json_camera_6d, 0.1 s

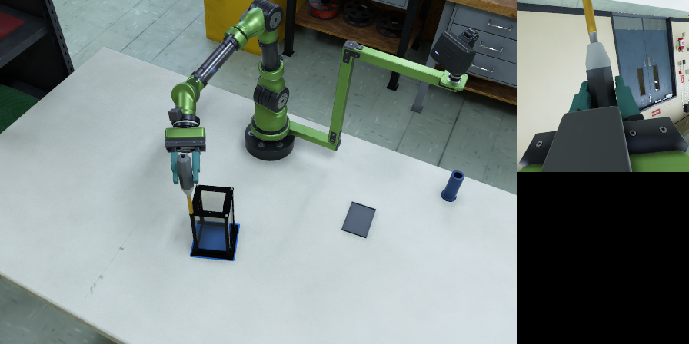R -174 15 1278, 4 96 -27, 100 -3 4, 37. Camera 1326, 1 -65 -76
{"arm": {"position": [-0.174, 0.015, 1.278], "rotation": [-0.028, 0.268, 0.963, 0.999, -0.028, 0.037], "gripper": 0.037}}

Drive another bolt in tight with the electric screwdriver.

{"arm": {"position": [-0.175, 0.017, 1.280], "rotation": [-0.026, 0.266, 0.964, 0.999, -0.030, 0.036], "gripper": 0.027}}
